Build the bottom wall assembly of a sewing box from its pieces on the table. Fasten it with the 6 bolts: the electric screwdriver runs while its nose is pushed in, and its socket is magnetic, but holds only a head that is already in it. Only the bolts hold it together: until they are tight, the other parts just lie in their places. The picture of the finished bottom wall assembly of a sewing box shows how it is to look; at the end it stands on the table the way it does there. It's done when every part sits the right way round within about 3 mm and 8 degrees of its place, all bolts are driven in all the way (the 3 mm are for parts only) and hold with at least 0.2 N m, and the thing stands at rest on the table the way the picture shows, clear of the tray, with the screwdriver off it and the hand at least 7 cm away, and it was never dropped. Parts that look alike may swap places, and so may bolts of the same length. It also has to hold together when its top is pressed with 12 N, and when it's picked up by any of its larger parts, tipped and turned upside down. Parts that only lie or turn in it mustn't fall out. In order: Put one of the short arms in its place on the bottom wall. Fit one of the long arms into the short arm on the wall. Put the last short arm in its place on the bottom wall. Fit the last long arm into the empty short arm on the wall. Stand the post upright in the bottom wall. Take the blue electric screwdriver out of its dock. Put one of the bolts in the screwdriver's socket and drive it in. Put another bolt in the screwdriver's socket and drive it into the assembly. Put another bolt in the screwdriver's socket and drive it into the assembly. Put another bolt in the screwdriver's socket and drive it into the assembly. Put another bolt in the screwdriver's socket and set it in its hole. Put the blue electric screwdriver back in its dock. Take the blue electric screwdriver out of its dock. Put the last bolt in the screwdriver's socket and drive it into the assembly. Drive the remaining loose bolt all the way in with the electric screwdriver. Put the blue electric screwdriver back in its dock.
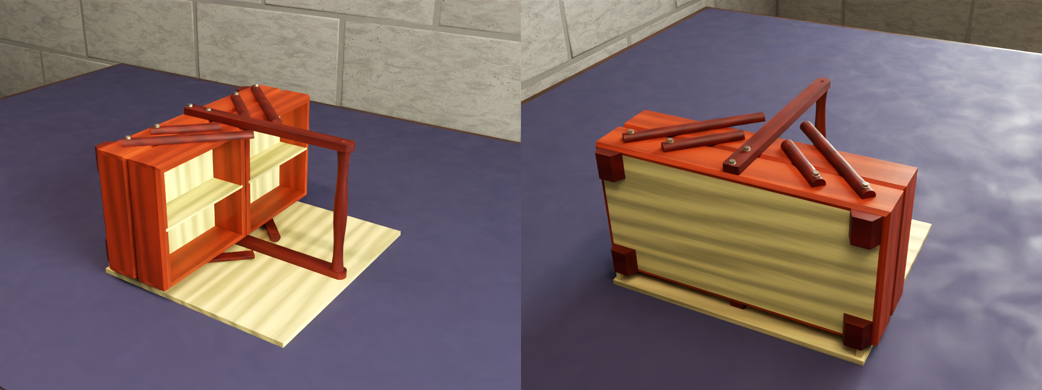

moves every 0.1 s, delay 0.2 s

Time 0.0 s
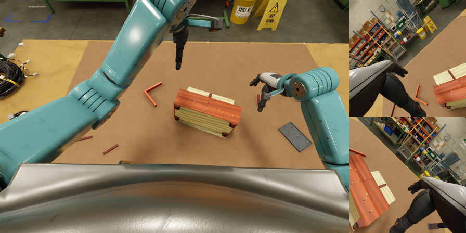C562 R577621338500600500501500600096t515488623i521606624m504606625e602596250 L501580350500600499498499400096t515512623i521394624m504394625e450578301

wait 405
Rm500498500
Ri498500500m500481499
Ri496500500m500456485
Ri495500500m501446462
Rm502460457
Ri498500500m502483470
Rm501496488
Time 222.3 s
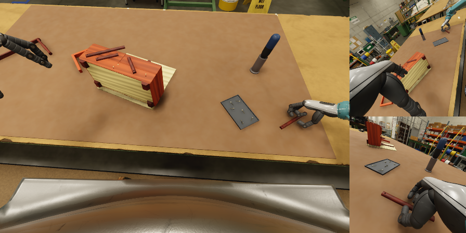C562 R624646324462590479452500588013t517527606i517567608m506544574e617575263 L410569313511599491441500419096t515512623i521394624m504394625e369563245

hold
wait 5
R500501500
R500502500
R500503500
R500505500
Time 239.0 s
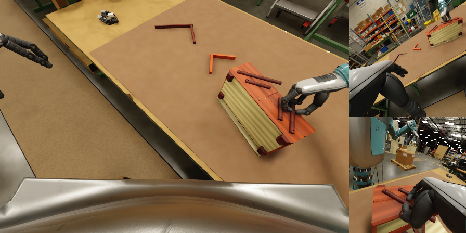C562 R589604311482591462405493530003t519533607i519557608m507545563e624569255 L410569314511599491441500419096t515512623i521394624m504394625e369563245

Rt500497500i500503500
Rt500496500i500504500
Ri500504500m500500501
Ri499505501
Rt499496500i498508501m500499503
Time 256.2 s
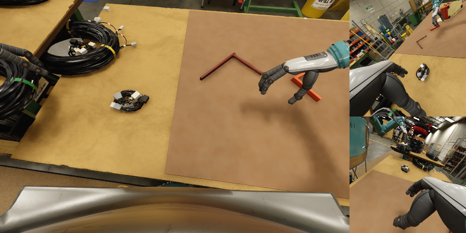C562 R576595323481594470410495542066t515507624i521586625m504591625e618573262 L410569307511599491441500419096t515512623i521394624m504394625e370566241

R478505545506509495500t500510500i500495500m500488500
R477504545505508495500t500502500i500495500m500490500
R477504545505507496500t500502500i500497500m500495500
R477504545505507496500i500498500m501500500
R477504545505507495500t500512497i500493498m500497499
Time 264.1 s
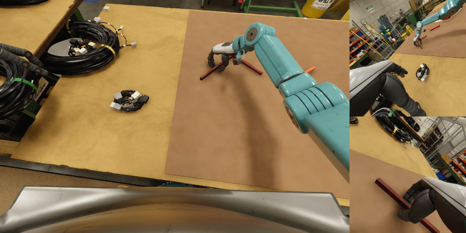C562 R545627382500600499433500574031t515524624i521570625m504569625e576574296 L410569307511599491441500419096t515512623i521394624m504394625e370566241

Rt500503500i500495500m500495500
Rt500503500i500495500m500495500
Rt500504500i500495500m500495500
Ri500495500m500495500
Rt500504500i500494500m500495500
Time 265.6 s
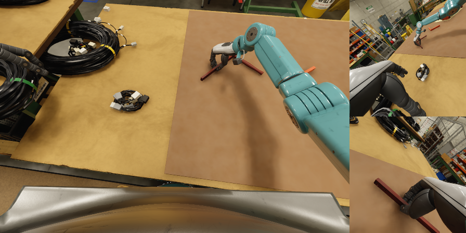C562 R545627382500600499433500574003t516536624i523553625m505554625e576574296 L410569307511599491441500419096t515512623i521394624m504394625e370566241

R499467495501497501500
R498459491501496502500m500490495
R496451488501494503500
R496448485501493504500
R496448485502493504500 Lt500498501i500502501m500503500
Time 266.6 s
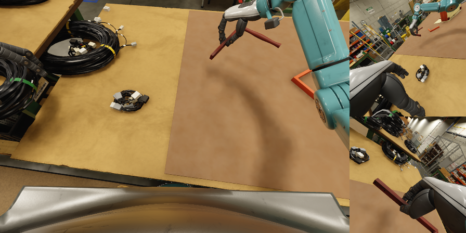C562 R542583371490599504422490562003t516535624i523553625m505554625e590566295 L412567308513599492439502421083t515502624i521405626m504404625e370564243

R493478479502494506500 L536475516505511490500t500486500i500512500m500512500
R493482478502494506500 L539473518505512489500t500488500i500511500m500512500
R493482478502494506500 L539473518505512488500t500489500i500511500m500511500e504488531
R493483478502494507500 L539473519505512487500t500498500i500502500m500501500
R492483478502494507500 L541472519506512487500t501488498i500509498m500504499
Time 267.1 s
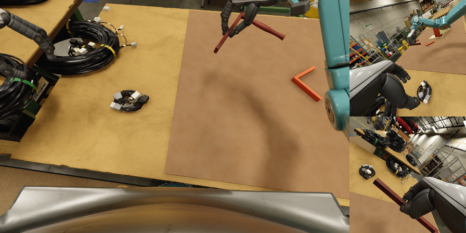C562 R538571361481598506417480553003t516535624i523553625m505554625e593567293 L427557315525597494428515432049t515485624i521421626m504421625e367554250

R493483478502494506500 L541472519506512488500t502475494i500517496m500509498
R493482478502494506500 L541473519506513488500t503467489i499522493m500513496
R493483478502494507500 L541475519505513488500t502477491i499515495m500511497
R493484479502494507500 L541477520505512488500t498519505i500487504m500495502
R493486480502494507500i496485493 L542482520505512487500i501485505
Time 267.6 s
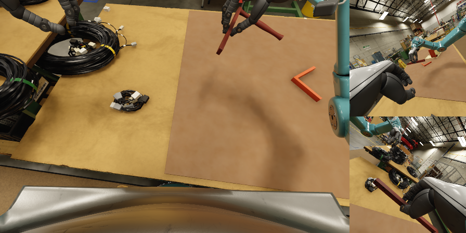C562 R534562349469595508415469543003t516535624i523553625m505554625e596570290 L449542325545589495421537452006t517458619i521442621m504434623e378558275

R494488481502495507500t504524490 L542486520506513487500
R494490482501495508500i498485493 L542491521506513487500
R495491483501495508500t503524490i503485493m500493496 L543494522506513487500
R495492484501495508500m500495497 L543496522505513488500
R495492484501495507500t501524490i501484493 L542496521505513488500
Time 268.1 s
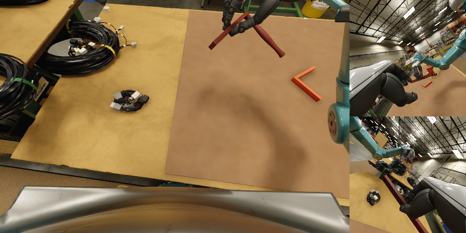C562 R530554339456589508417456533002t517535624i516553625m505551624e597573287 L471533336562578490423558475032t515476624i521429625m504429625e398561294

R495492484502495507500t500524490m501493497 L543496520506512488500
R495493484502495507500t500524490 L544498519506511488500
R496494487501496506500 L544503513504510490500
R497496490500497505500t500524490m500494497 L543511507503507493500
R498497495 L540519500502503496500
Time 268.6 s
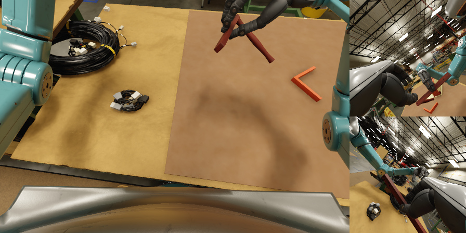C562 R527550330444583506421444525002t517536624i518554625m505551624e596578284 L494530346574564481435576499033t515477624i521429625m504429625e423560305

R499499498t499524490 L537525494501501498500
L529522493
L520516494
Rt499524490 L510509497
hold
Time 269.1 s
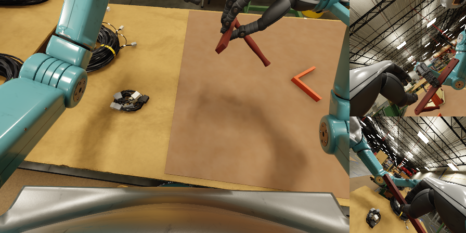C562 R526549327440580504423441523002t517536624i518554625m505551624e595579283 L515539346577559477441580506033t515477624i521429626m504429625e437564305

Rt498524490 L500500500
hold
hold
Ri502483492m500494497
Rt498523490
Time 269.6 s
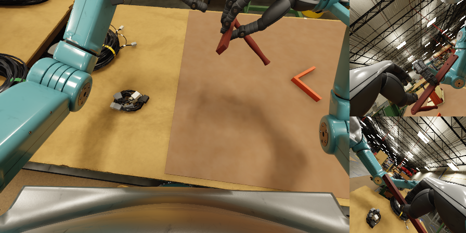C562 R526549328440580504423441523002t516536624i518554625m505552625e596579283 L517542345578559477441580505033t515477624i521429626m504429625e439566305

hold
hold
R500500499501500500500 B500498500
Rt498523490 B500494499
R501500500 B500488498
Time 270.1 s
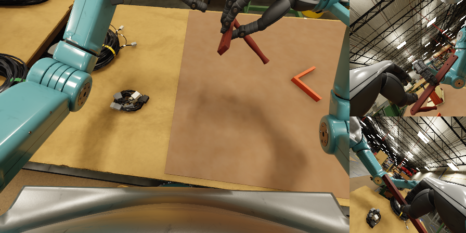C562 R526549327440580504423441522002t516536624i517554625m504552625e596580283 L517542345578559477441580505033t515477624i521429626m504429625e439566305

B500482496
Rt498523490 B500477495
B500472495
B500467494
B501462493
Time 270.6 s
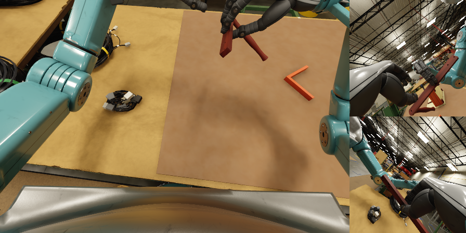C562 R526549327440580505423441522002t515536624i517553625m504552625e598580283 L517542345578559477441580505033t515477624i521429626m504429625e441566305

B501458492
Rt498523490 B500454492
B500449491
B500445490
B500442489
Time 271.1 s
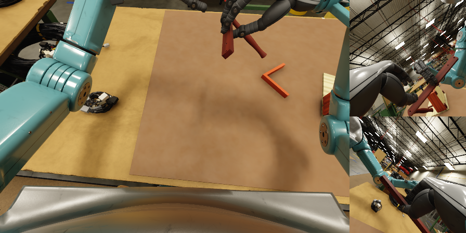C562 R526549327440580505423441522003t514536623i517553625m504553625e599580282 L517542345578559477441580505033t515477624i521429626m504429625e442566305

Rm500492496 B500439489
B500437488
B500434488
B500432487
B500430487
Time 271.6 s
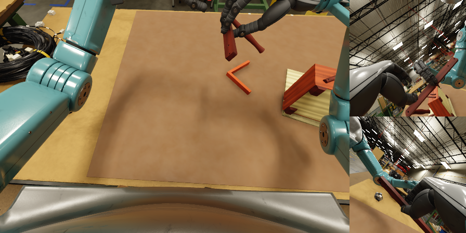C562 R526549327440580505423441522003t513536623i517553625m504553625e596580283 L517542345578559477441580505033t515477624i521429626m504429625e439566305

B500428487
B500427487
B500427486
B500427486
B500428487
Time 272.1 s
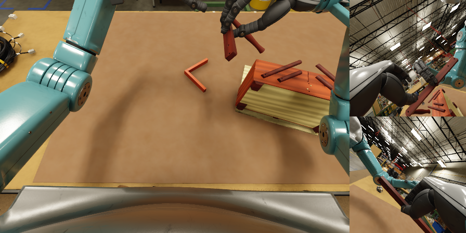C562 R526549327440580505423441522003t513536623i517553625m503553625e596580283 L517542345578559477441580505033t515477624i521429626m504429625e439566305

B500428487
B500429487
B500431487
B500433487
B500435488
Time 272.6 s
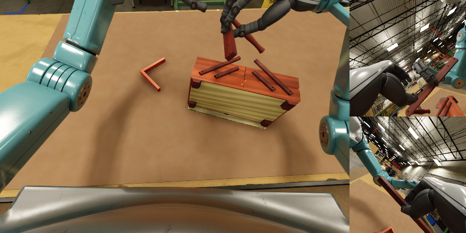C562 R526549327440580505423441522003t513536623i517553625m503553625e595580283 L517542345578559477441580505033t515477624i521429626m504429625e438566305

B500437488
B500440489
B500444490
B500448490
B500451491
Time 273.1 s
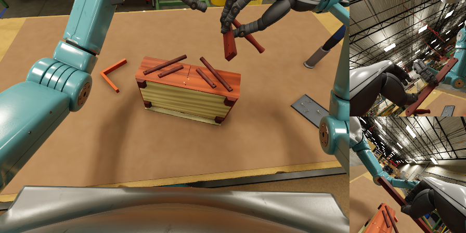C562 R526549327440580505423441522003t513536623i517553625m503553625e595580283 L517542345577559477441580505033t515477624i521429626m504429625e438566305

B500455492
B500460493
B500465493
B500470494
B500474495
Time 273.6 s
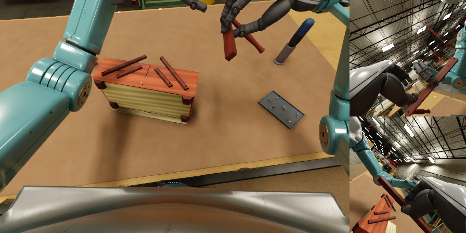C562 R526549327440580505423441522003t513536623i517553625m503553625e595580283 L517542345577559477440580505033t515477624i521429626m504429625e438566305

B500479496
B501485497
B501491498
hold
hold
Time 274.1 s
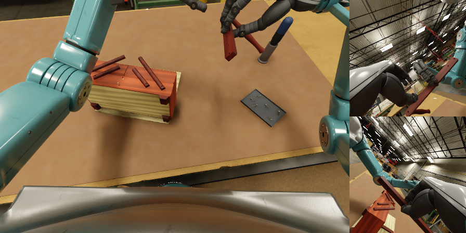C562 R526549327440580505423441522003t513536623i517553625m503553625e596580283 L517542345577559477440580505033t515477624i521429626m504429625e439566305

hold
hold
hold
hold
hold
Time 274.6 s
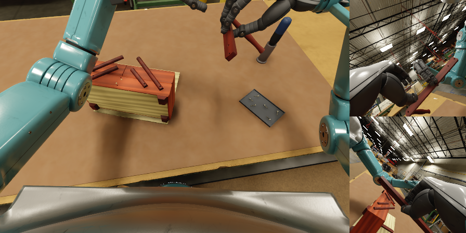C562 R526549327440580505423441522003t513536623i517553625m503553625e596580283 L517542345578559477441580505033t515477624i521429626m504429625e439566305

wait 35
L501502500499500500500
L504507500497498499500
L508513499494497499500
L511517499492496499500
L513517499492497498500
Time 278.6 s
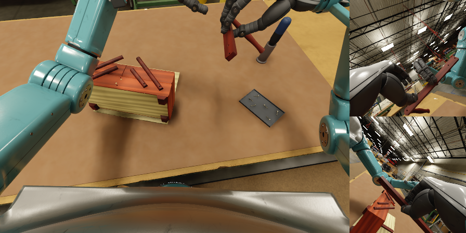C562 R526549327440580505423441522003t513536623i517553625m503553625e596580283 L518543345578558477441581502033t515477624i521429626m504429625e439567304

L513514498495498499500
L512511497
L511508497500499500500
L509507497
hold
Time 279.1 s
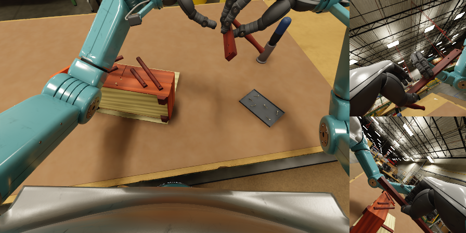C562 R526549327440580505423441522003t513536623i517553625m503553625e596580283 L525551344580554475442581492033t515477624i521429626m504429625e442573301

hold
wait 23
Rm501492495
hold
L501500500
Rm501492496 L503502500499500499500
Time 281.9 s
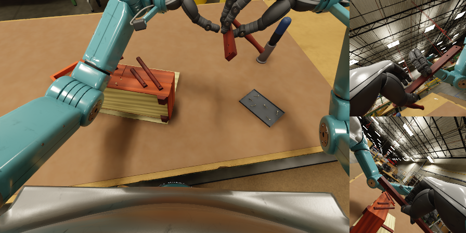C562 R526549327440580505423441522003t513536623i517553625m503553625e596580283 L526552344580554475443581492033t515477624i521429626m504429625e443574300

Rt500523490 L504503500
hold
hold
hold
hold
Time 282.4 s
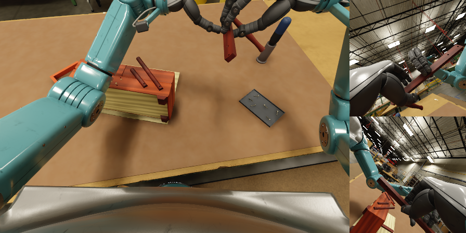C562 R526549327440580505423441522003t513536623i517553625m503553625e596580283 L528553344581553475443582491033t515477624i521429626m504429625e444575300

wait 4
Lt500496500i500505500m500504500
Lt500495500m500505500
Li500506500m500505500
Lt500496500i500506500m500505500
Lt500497500i500506500m500505500
Lt500497500i500506500m500505500
Lt500496500i500506500m500505500
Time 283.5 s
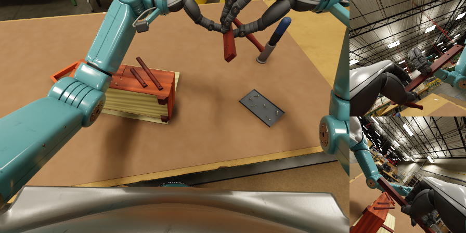C562 R526549327440580505423441522003t513536623i517553625m503553625e596580283 L528553344581553475443582491022t515472624i521436626m504435625e444575300

Li500501499m500505500
Lt500501500m500505500
Lt500495498i500506498m500501499
Lt501489497i499510498m500502498
Lt501482495i499512497m500503498
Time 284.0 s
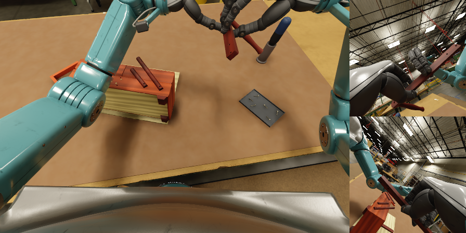C562 R526549327440580505423441522003t513536623i517553625m503553625e596580283 L528553344581553475443582491015t515471625i521440625m504441626e444575300

Rt501524490 Lm500504498
Li499512496
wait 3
Rt500517494i502487495m501494498
Rt500505499i501497499m500498500
Rt500499500i500501500m500501500
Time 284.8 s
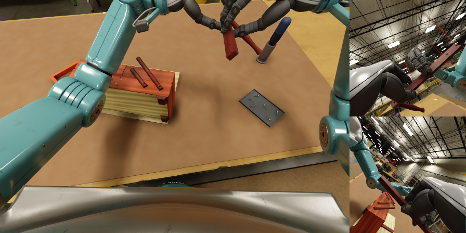C562 R526549327440580505423441522003t513536623i517553625m503553625e596580283 L527553344581553475443582491013t515469624i521442626m504441625e444575300

Ri499502500
Rt500499499m500502499 Lt502485495
Rt500499500i499502500m500503500
Rt501495500i500508500m500509500
Rt502488500i502514500m500514500
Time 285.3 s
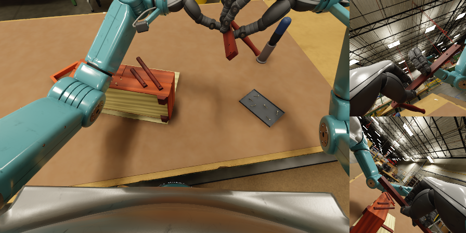C562 R526549327440580505423441522007t513533624i517555625m504555625e596580283 L528553344581553475443582491013t515469624i521442626m504441625e444575300

Rt502489500i502513500m500513500
Rt501494500i503508500
Rt501499500
Ri502501500m501501500 Li500512495
hold
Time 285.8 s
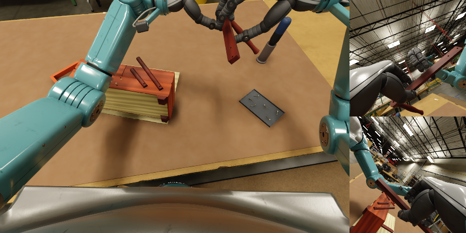C562 R526549327440580505423441522034t515521624i519570625m503571625e596580283 L528553344581553475443582491013t515469624i521442626m504441625e444575300

Li499512495
hold
hold
hold
hold
